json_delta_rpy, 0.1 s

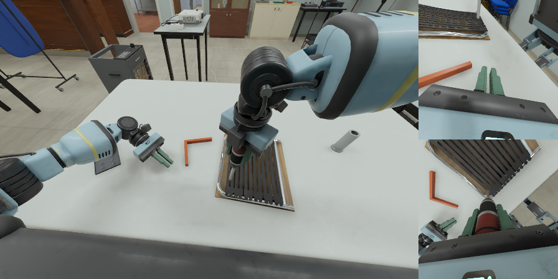R 413 -50 213, -2 4 -100, -65 -76 -2, 37. L 466 187 51, -42 -80 -43, -89 46 0, 8. Base. Head 5 50. Camera 200 6 523, 64 6 -76, 8 -100 0

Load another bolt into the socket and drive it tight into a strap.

{"right": {"position": {"x": -7.3, "y": -22.4, "z": -2.2}, "rotation": {"roll": 0.2, "pitch": -0.2, "yaw": 3.3}, "grip": 0.23}, "left": {"position": {"x": 1.4, "y": 22.6, "z": -0.7}, "rotation": {"roll": 5.6, "pitch": -1.9, "yaw": 4.7}, "grip": 0.08}}
